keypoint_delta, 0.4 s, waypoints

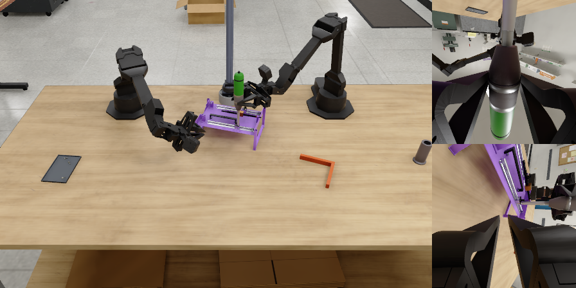R -56 836 1103, 70 48 52, 43 -87 23, 12. L 72 742 1180, -85 -6 -52, 52 0 -85, 36. Camera 956, -1 63 78, 100 1 0

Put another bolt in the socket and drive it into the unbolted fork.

R370502464474554436485567448 L500502500495499510505500493
